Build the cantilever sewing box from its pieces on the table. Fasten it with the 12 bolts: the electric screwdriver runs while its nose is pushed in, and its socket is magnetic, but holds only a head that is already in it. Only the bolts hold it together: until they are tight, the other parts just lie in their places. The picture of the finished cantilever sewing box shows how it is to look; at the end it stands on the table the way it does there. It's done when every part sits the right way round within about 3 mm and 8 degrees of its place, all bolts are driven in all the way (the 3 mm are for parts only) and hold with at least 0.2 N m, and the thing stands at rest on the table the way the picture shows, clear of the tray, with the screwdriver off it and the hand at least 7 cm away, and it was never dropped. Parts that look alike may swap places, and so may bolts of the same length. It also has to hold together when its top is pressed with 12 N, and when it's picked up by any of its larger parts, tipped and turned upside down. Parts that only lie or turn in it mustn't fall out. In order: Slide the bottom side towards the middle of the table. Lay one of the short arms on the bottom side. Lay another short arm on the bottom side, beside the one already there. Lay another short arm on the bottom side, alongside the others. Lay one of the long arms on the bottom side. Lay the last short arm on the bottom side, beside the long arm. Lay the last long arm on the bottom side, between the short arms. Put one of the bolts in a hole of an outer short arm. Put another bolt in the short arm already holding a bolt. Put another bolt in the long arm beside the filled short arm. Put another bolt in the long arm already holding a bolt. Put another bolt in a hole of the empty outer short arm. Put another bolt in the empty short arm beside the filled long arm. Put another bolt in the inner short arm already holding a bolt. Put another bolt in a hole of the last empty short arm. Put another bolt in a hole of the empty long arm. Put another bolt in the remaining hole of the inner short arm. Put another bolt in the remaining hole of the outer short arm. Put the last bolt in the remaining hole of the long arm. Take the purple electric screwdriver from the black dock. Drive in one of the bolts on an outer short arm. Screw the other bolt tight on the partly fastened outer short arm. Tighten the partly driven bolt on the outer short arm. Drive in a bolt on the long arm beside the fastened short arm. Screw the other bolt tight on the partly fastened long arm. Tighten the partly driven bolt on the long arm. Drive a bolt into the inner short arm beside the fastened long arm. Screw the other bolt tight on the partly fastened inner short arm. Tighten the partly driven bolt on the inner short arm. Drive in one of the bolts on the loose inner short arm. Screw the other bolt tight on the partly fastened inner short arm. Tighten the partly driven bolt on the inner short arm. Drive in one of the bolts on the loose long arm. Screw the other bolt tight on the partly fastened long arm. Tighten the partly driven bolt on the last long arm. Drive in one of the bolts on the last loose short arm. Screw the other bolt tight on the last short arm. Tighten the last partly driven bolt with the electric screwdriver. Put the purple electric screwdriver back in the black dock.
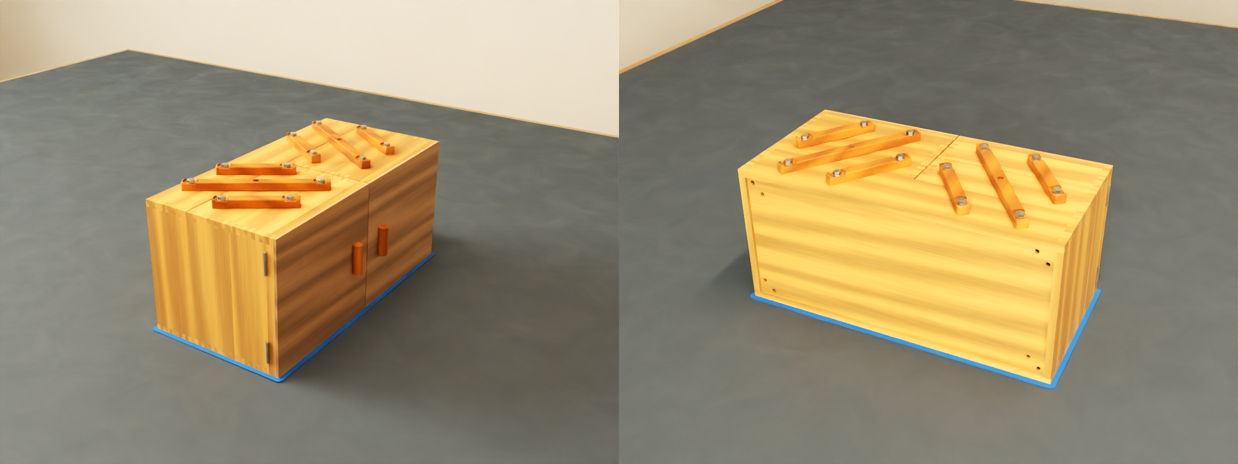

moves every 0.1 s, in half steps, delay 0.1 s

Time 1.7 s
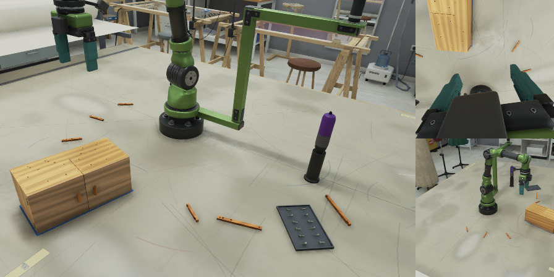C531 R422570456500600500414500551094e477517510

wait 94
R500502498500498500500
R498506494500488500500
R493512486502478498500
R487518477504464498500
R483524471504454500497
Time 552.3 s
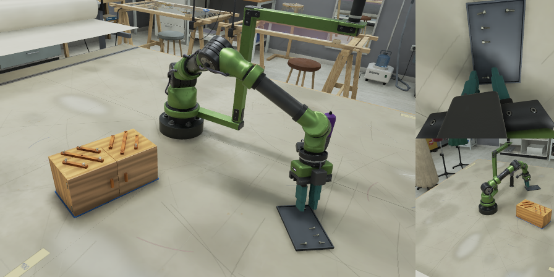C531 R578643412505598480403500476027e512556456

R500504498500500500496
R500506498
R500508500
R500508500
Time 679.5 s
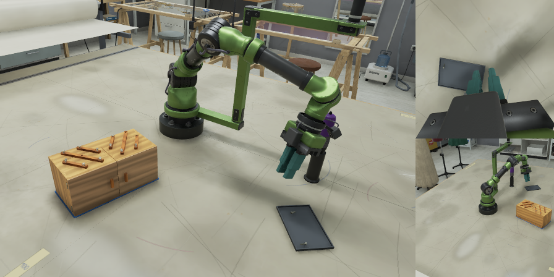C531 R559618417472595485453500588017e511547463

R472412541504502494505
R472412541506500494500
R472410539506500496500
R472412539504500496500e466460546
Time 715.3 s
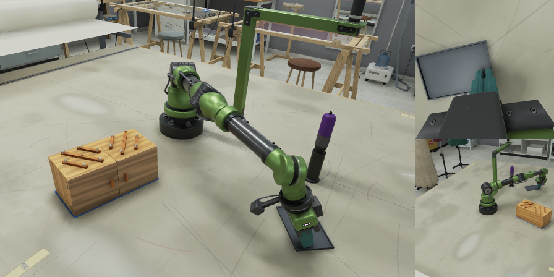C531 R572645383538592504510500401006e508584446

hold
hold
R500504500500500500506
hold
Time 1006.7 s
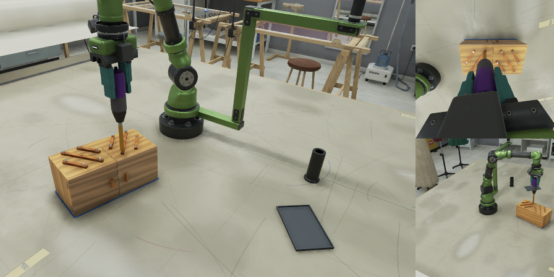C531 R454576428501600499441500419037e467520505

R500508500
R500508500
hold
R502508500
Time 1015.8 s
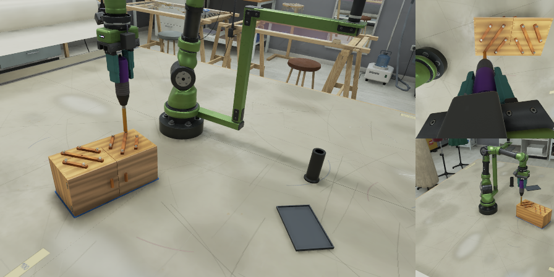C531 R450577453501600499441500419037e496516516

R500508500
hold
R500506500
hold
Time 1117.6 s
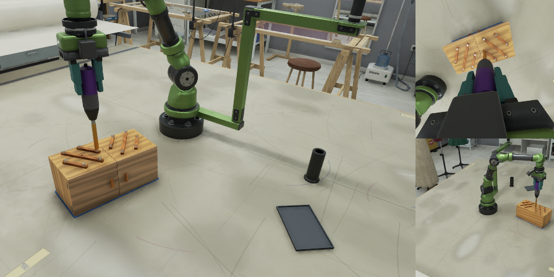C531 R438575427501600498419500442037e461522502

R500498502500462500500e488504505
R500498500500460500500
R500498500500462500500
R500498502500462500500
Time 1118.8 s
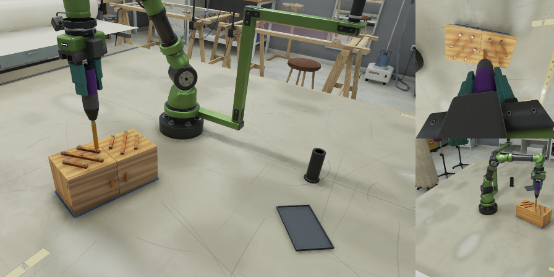C531 R438575428502600498452499412037e458523503

R500500500500540500500
R500500500500538500500
R500500498502538500500
R500500498502538500500
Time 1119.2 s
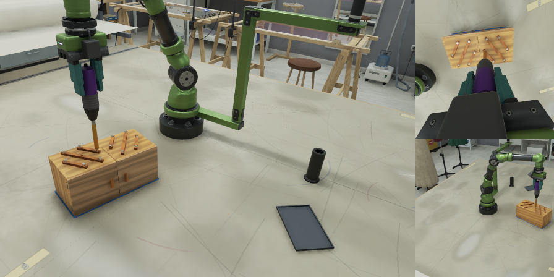C531 R437575428502600498429500430037e460522503

R500500500500536500500
R500500500500526500500
R500500500500508500500
R500500500500496500500
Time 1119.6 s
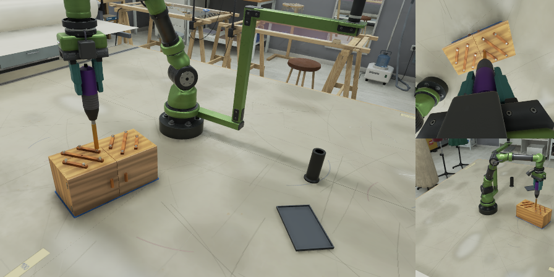C531 R438575427501600498415500447037e461522502

R500500500500494500500
hold
hold
hold
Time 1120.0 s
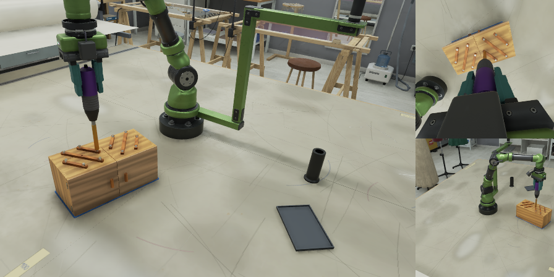C531 R438576427501600498417500444037e461522502

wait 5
R500498500
R500500500
R500502500
R500504500
R500506498
R500506498
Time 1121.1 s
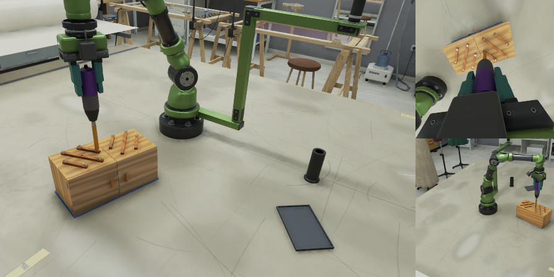C531 R438576427501600498417500444037e461522502

R500506500
R498506500
R498506500
R498506500
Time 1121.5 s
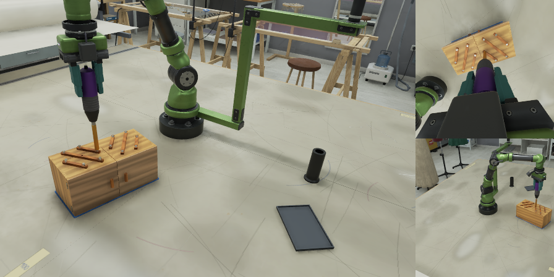C531 R438576427501600498417500444037e461522502

hold
R498506500
hold
R498504500
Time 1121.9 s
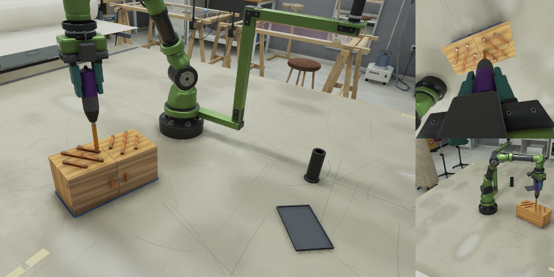C531 R437577427502600498417500444037e460522502

R500500500
R500498500
R500498500
R500498500
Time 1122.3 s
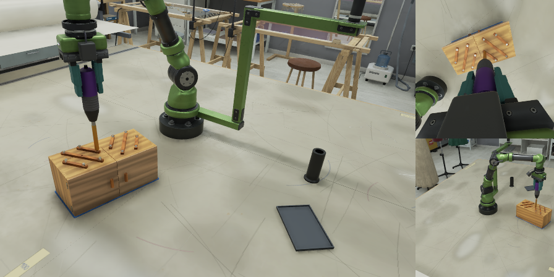C531 R438576427501600498417500444037e461522502

hold
hold
hold
hold
hold
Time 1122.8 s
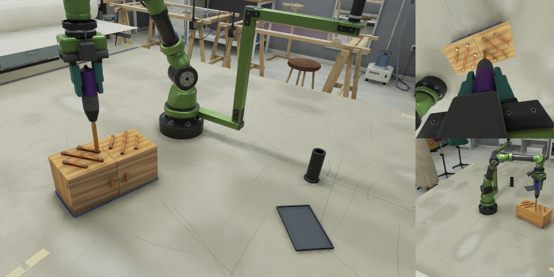C531 R438576427501600498417500444037e461522502

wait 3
R500496500
R498486502
R492476502
R468478502
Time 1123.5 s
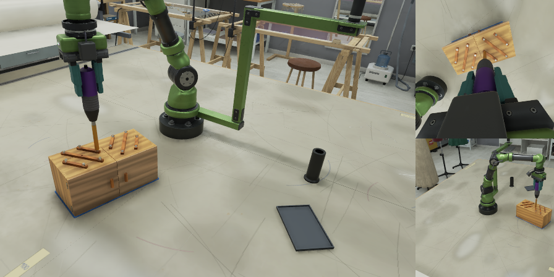C531 R437576427501600498417500444037e461522502

R448490503
R446496503
R460496502
R478496501
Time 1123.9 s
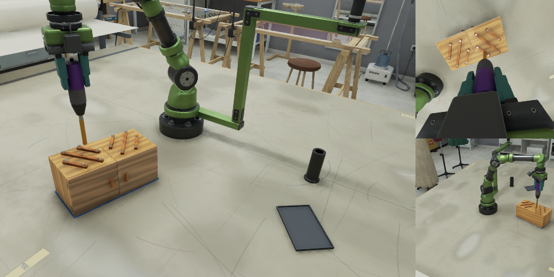C531 R429573428501600498417500444037e457524500

R492498500
hold
hold
hold
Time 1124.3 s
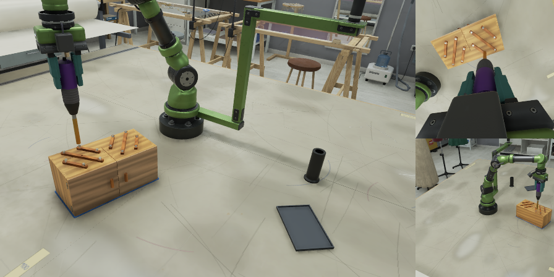C531 R426573428501600498417500444037e456525500

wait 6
R496500508
R493502516e499496516
R495504514
hold
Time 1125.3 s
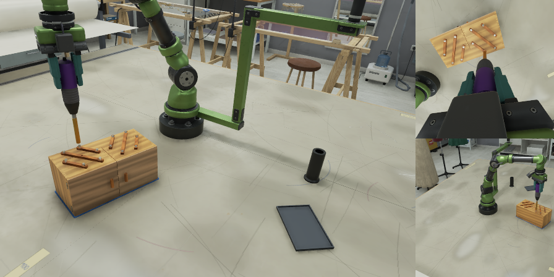C531 R425573430501600498417500444037e456524501

R500502500
R500502498
R500504500
R502502500
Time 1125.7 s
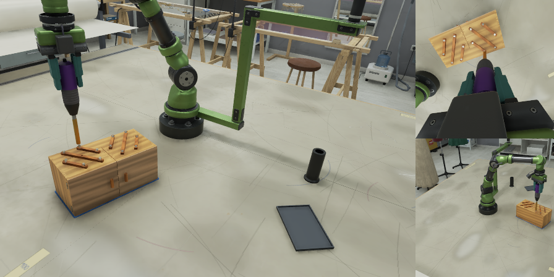C531 R425574430501600498417500444037e455524502

hold
R500498500
R500500502
R500500502500498500500
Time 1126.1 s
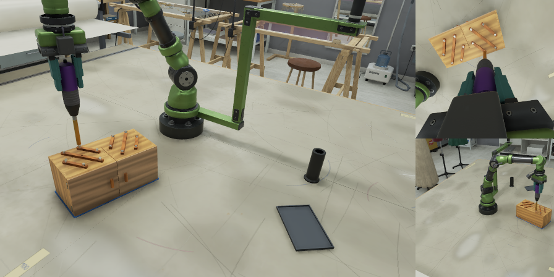C531 R425575430501600498417500444037e455524502

R500500500500486500500
R500500500500470500500
R500500502500464500500
R500500502500462500500
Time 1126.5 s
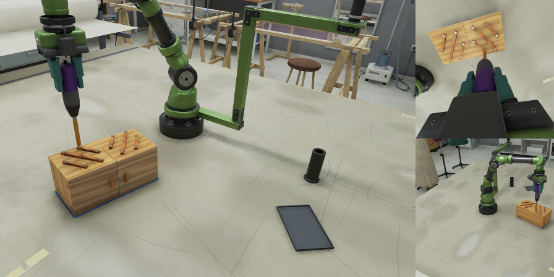C531 R425575430501600498426500433037e455524502

R500500500500462500500
R500500500500460500500
R500500502500460500500
R500500502500462500500
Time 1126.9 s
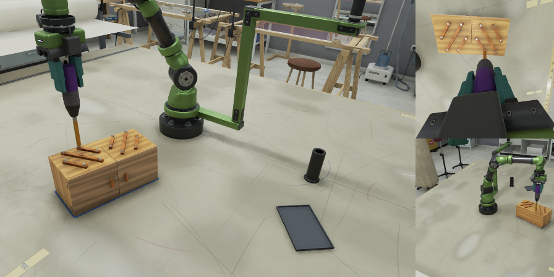C531 R425575430502600498448499414037e454525502

R500500502500470500500
R500500500502480500500
R500500500502502500500
R500500498500524500500
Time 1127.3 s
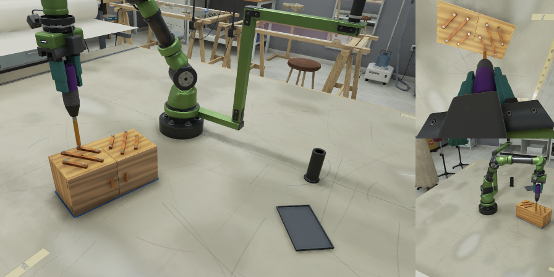C531 R425575431502600499465500406037e454525503

R500500498500536500500
R500500500500540502500
R498500500500540502500
R498500498500540500500
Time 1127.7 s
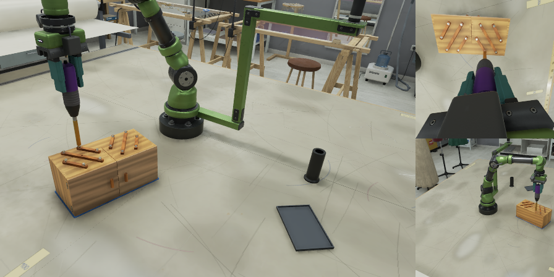C531 R425575430501600498442499419037e455525502

R500500498500538500500e496502500
R500500498500538500500
R498500500500536500500
R500500500500532500500
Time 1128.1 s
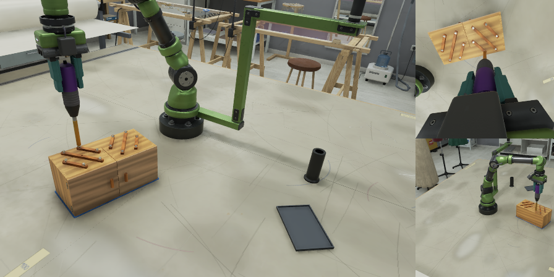C531 R425575430502600498421500439037e455525502

R500500500500514502500
R500500500500498502500
R500500500500492500500
hold
